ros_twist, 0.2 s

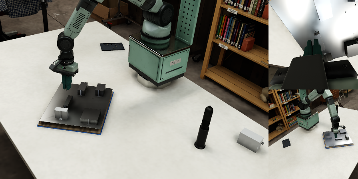R 499 -65 858, 5 4 -100, -55 83 1, 6. Camera 1040 1032 1687, -54 -62 -57, -78 62 7

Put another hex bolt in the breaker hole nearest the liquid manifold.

twist: {linear: {x: 0.138, y: 0.178, z: 0.010}, angular: {x: 0.13, y: -0.20, z: 0.43}}
gripper: {position: 0.004}
